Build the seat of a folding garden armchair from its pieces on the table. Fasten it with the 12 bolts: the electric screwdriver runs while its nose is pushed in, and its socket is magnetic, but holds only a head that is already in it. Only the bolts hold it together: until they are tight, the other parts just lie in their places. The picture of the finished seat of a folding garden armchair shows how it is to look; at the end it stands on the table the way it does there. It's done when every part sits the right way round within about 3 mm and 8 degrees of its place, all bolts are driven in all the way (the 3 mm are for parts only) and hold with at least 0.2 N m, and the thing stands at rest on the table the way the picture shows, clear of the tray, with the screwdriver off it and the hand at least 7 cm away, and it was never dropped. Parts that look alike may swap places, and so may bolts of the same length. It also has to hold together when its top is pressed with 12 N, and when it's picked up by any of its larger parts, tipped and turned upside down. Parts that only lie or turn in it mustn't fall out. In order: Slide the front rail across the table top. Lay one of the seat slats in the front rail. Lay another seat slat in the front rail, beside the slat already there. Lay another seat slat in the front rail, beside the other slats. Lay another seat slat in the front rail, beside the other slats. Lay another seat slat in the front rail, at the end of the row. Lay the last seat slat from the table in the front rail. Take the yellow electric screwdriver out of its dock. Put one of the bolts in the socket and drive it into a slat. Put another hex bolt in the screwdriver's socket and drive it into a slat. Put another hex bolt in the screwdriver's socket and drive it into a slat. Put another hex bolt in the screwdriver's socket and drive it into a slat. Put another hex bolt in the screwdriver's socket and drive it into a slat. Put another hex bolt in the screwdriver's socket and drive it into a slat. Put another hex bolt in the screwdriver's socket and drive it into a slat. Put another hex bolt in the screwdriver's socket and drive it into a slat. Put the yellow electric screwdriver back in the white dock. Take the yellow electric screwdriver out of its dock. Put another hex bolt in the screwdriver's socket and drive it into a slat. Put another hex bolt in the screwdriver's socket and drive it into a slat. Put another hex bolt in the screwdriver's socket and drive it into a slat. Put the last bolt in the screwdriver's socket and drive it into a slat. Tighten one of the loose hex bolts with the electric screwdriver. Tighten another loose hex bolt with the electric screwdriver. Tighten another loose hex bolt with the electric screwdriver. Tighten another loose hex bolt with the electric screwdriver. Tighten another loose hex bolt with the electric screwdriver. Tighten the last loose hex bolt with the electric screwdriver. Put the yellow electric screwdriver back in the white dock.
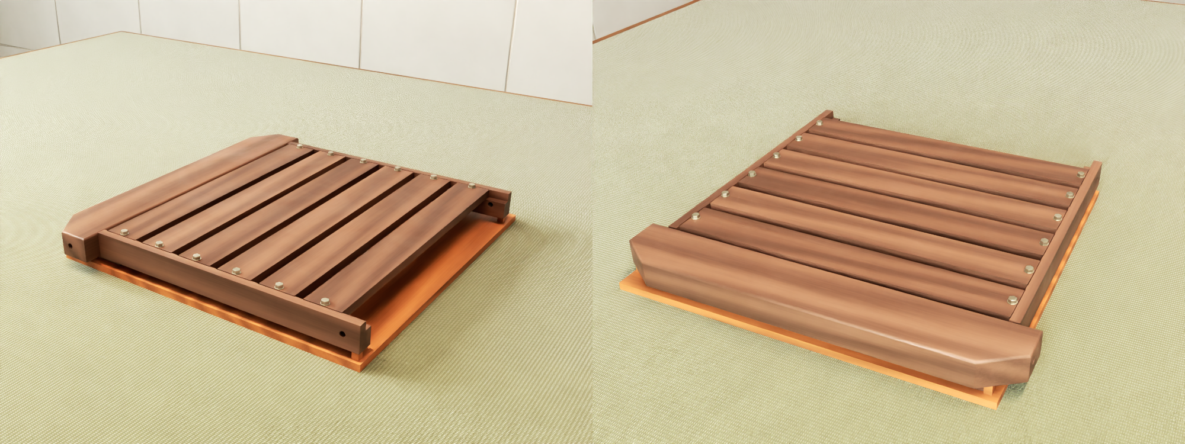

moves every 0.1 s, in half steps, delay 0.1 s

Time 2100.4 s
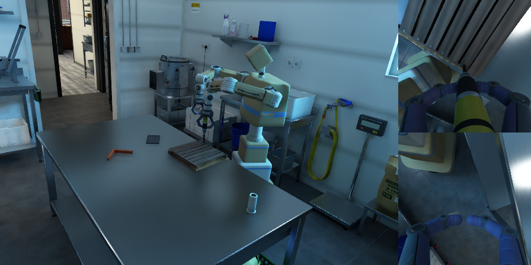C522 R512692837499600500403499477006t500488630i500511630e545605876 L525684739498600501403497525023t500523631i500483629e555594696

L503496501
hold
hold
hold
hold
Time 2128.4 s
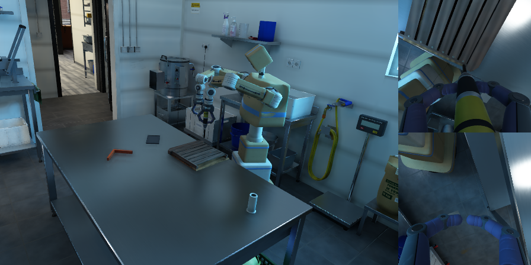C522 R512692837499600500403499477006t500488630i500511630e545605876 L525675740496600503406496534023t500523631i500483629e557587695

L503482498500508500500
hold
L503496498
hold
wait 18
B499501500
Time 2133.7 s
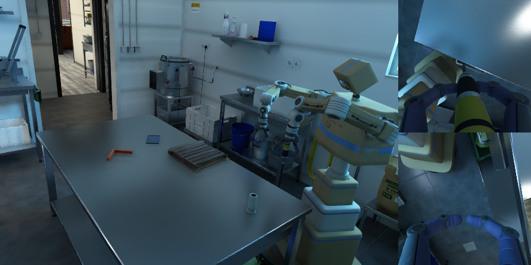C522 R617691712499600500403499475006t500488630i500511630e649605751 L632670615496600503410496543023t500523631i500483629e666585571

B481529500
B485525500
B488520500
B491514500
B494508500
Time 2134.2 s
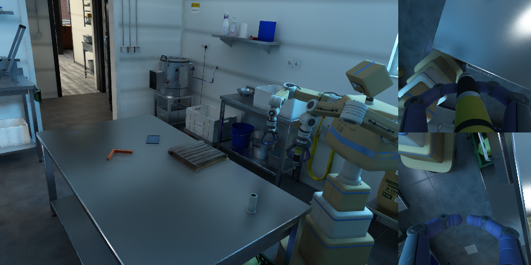C522 R629691698499600500403499475006t500488630i500511630e661605738 L644670601496600503410496543023t500523631i500483629e677585558

hold
hold
hold
hold
hold
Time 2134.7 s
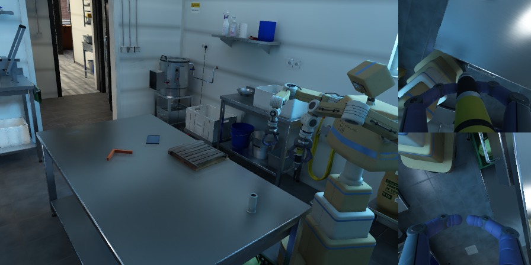C522 R630692697499600500403499475006t500488630i500511630e663605736 L645670600497600503410496543023t500523631i500483629e679585556

hold
hold
hold
hold
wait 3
B500505495
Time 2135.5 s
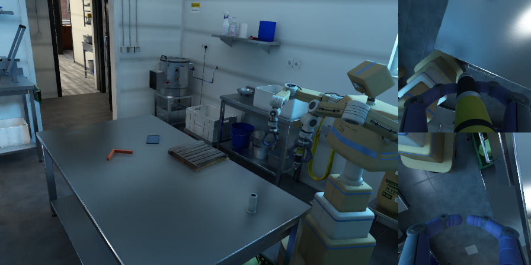C522 R630692697499600500403499475006t500488630i500511630e663605736 L645670600497600503410496543023t500523631i500483629e679585556

B499512487
B499520478
B499528469
B498535461
B498543453
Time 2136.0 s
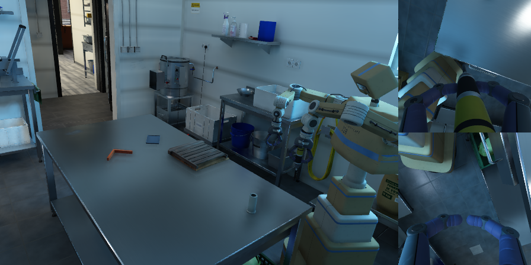C522 R637691695499600500402499482006t500488630i500511630e670605733 L645670598497600503413496549023t500523631i500483629e676585552

B499550446
B499555440
B499562432
B499566427
B500569424
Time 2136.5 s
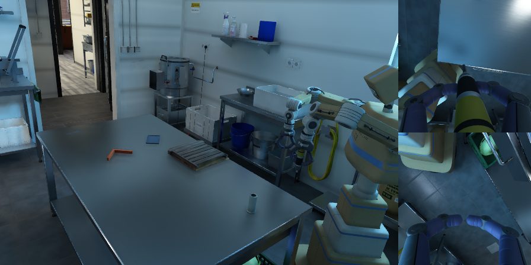C522 R657692689499600500400499504006t500488630i500511630e696605719 L644670591498600503426496567023t500523631i500483629e666585541

B500571422
B500574419
B499574419
B499573419
B500573420
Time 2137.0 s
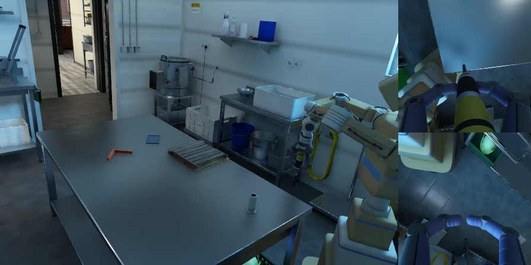C522 R681692673499600500405499532006t500488630i500511630e726605691 L640670583499600504448496585023t500523631i500483629e647585529

B500571423
B499570424
B499564430
B499561433
B499553441
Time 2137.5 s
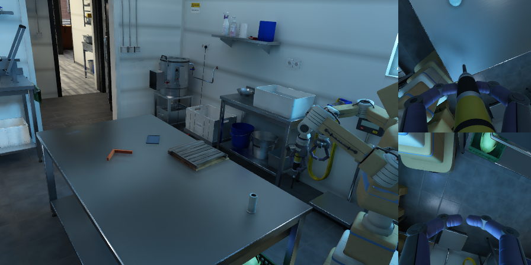C522 R698691652499600500418499557006t500488630i500511630e747606656 L634670577500600504473496596023t500523631i500483629e626585523

B499548447
B499542454
B499534463
B499527471
B499519480
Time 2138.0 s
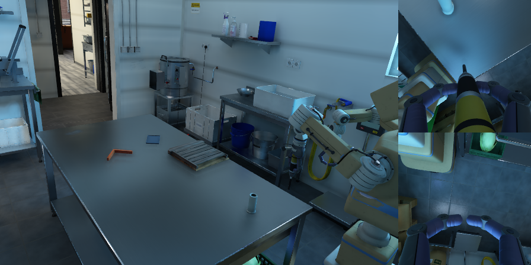C522 R705691637499600501429499570006t500488630i500511630e755605632 L630670574501600504490496599023t500523631i500483629e611585523

B499510489
hold
hold
hold
hold
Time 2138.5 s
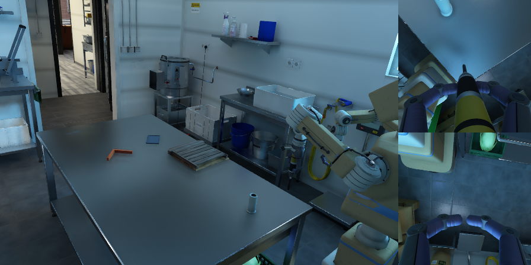C522 R707692635499600500431499572006t500488630i500511630e757605626 L630670574501600504493496600023t500523631i500483629e608585523

hold
hold
hold
hold
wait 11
L485492491
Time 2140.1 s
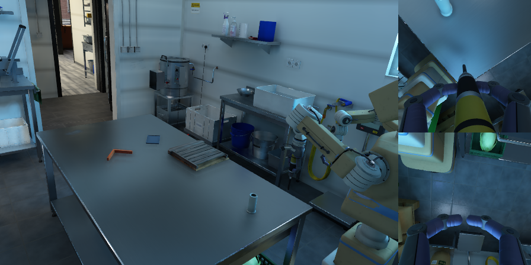C522 R707692635499600500431499572006t500488630i500511630e756605626 L630670574501600504492496600023t500523631i500483629e608585523

L462488481e484484479
L435484473
L415480464t500480490
L403476460
L399474457
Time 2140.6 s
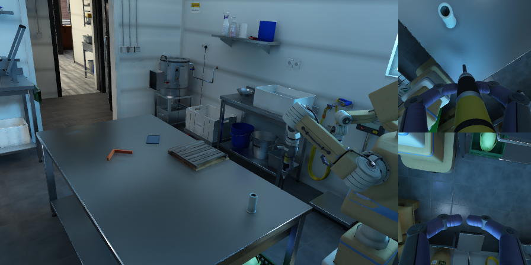C522 R707691635499600500431499572006t500488630i500511630e756606626 L617667570501600505492496600023t500523631i500483629e601581516

L397474457e463484450
L399476457
L405482459
L411492461
L438508473
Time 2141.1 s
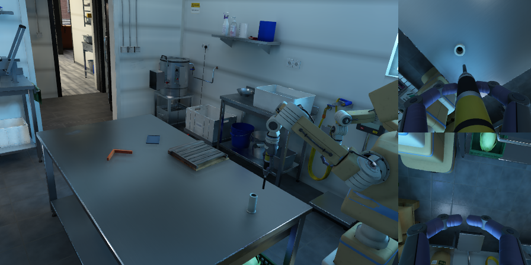C522 R707692635499600500431499572006t500488630i500511630e757605626 L591662560501600505492496600023t500523631i500483629e591578502

L467524485
L491522494
L500508496
hold
hold
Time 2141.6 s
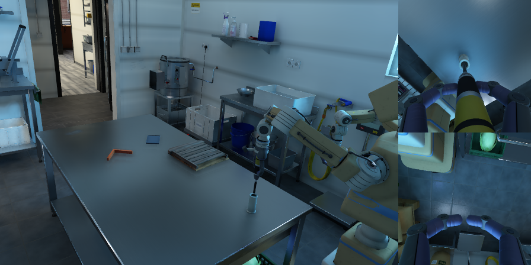C522 R706692635499600500431499572006t500488630i500511630e757605626 L582667556501600504493496600023t500523631i500483629e588581500

L502496499
hold
hold
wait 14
L502504499
L503518501501500502500
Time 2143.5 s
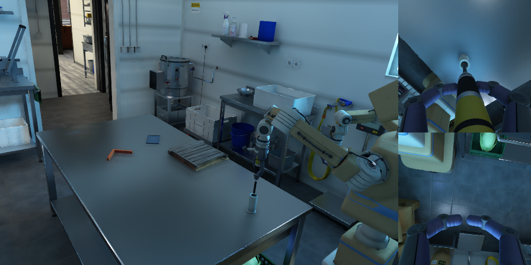C522 R706691635499600500431499572006t500488630i500511630e757605626 L582667556501600504492496600023t500523631i500483629e588581500

L502534499
L501544497
L501552494
L501554494
L501550494
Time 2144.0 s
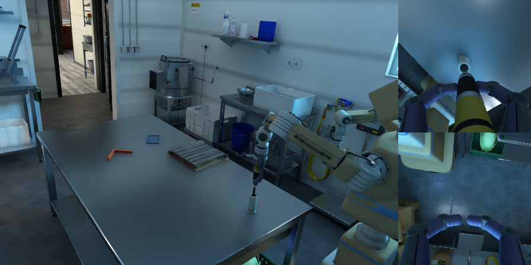C522 R706691635499600500431499572006t500488630i500511630e757605626 L582675557500600505492495600023t500523631i500483629e586587501

L502542496
L502526499
L502510499
hold
hold
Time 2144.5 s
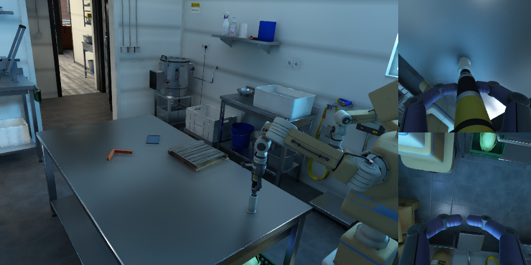C522 R706691635499600501431499572006t500488630i500511630e757605626 L582687557500600505493495600023t500523631i500483629e585593503

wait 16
L502498496
L502502496
L501506497
L501508497499500498500
L501508497
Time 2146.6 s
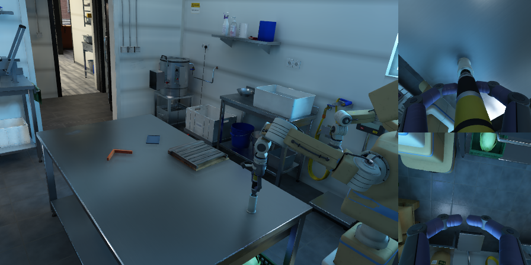C522 R706691635499600501431499572006t500488630i500511630e757605626 L582688556500600505492495600023t500523631i500483629e585594503

L502508499
L502508499
L502508496
L501508497
L501504497i500529475
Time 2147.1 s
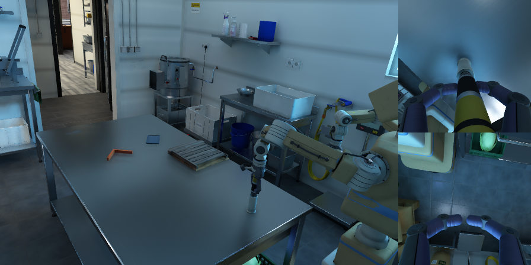C522 R706691635499600500431499572006t500488630i500511630e757605626 L582691557501600504493496600023t500523631i500483629e585596504

hold
hold
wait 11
L501498497t500486493i500522484
Lt500496498i500508496
Lt500501500i500499500
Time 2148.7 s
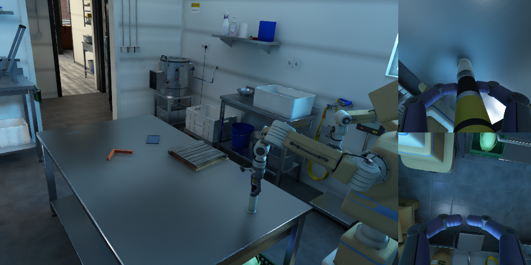C522 R706691635499600500431499572006t500488630i500511630e757605626 L582692557501600504493496600023t500523631i500483629e585597504

Lt500504500i500497500
Lt500505500i500494500
Lt500511500i500486501
Lt500508500
Lt500504500i500491501
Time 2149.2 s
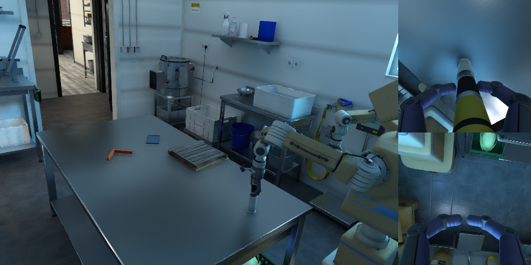C522 R706692635499600500431499572006t500488630i500511630e757605626 L582692557501600504493496600035t500529632i500477629e585597504

Lt500499499
hold
L501492497
L501472497t500499499
L499452498
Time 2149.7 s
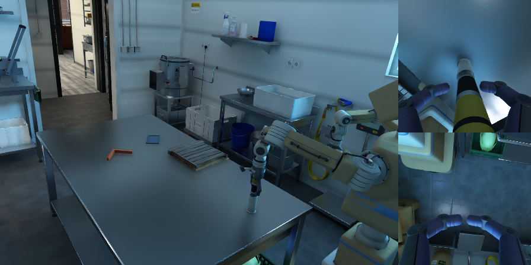C522 R706692635499600500431499572006t500488630i500511630e757605626 L582691557501600504493496600047t500532631i500468630e585596504

L502438499
L502430499
L502428499
L502428499
L501428497497500499500
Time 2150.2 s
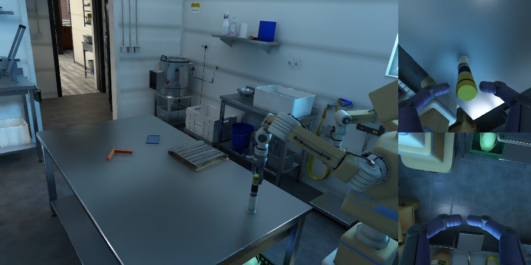C522 R706691635499600500431499572006t500488630i500511630e757605626 L582675557501600505493496600046t500532630i500468630e586588501

L500428496496500500500
L501436497494500502500
L501452497494500502500
L503474498496500500500
hold
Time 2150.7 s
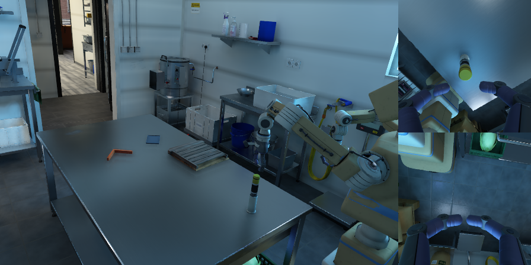C522 R707692635499600500431499572006t500488630i500511630e756605626 L582659557500600501492499600046t500532630i500468630e591579502

hold
L500500496
hold
hold
hold
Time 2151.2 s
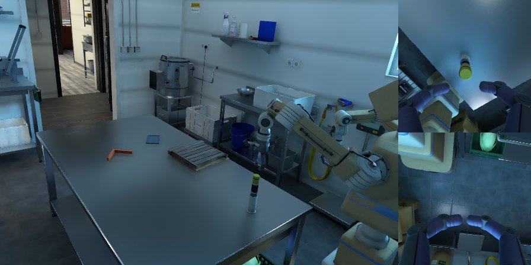C522 R706692635499600500431499572006t500488630i500511630e756605626 L582659557500600500492500600046t500532630i500468630e592578503

hold
hold
hold
hold
hold
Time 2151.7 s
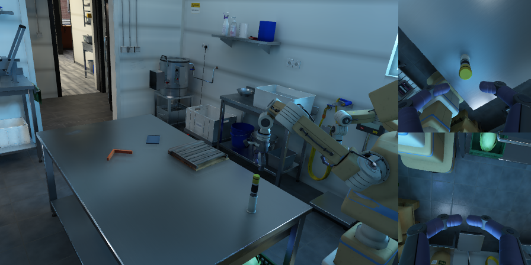C522 R706691635499600500431499572006t500488630i500511630e757605626 L582659557500600500492500600046t500532630i500468630e592578503

done
